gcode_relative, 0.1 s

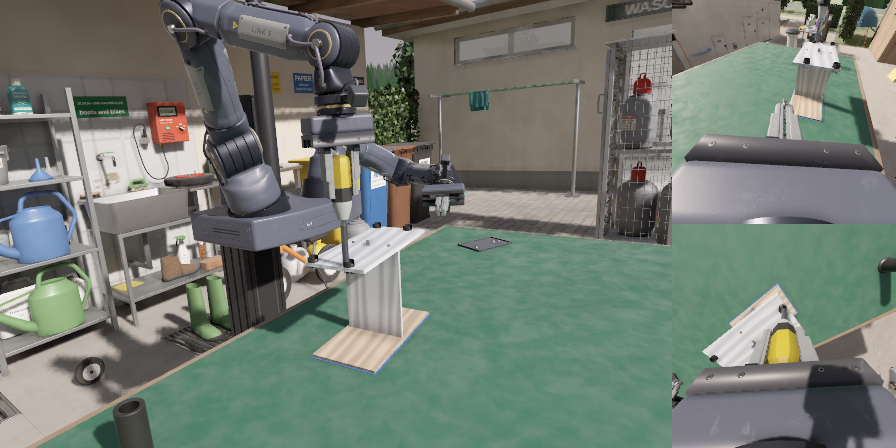R 489 -337 327, 0 -1 -100, -43 -90 1, 33. L 456 118 197, 33 -91 -25, -94 -34 -3, 2. Base. Camera 929 -908 436, -61 76 -23, 79 61 -7

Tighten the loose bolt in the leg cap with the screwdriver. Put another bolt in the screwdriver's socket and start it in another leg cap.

T1 G91 G1 X0.0 Y0.0 Z0.0 A0.0 B0.0 C0.0 S0.0
T2 G91 G1 X1.8 Y-10.1 Z7.8 A-0.7 B0.2 C0.1 S0.3
